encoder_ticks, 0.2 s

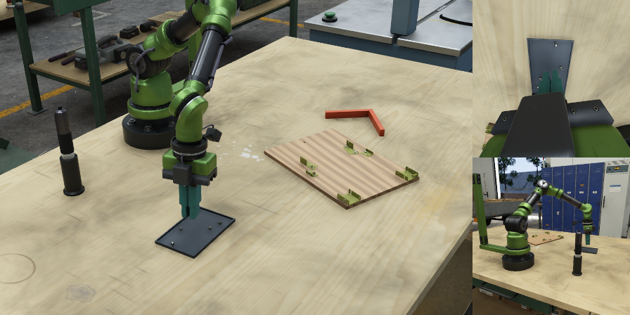R joints -3 50 -58 96 28 67 -15, 365 -286 817, 2 -8 -100, -96 -30 1, 6. Camera 1063 -1059 1503, -53 70 -48, 80 59 -2
2017,2613,1391,3145,2366,2809,1874,6

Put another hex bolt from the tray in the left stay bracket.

2001,2619,1409,3113,2342,2876,1911,0
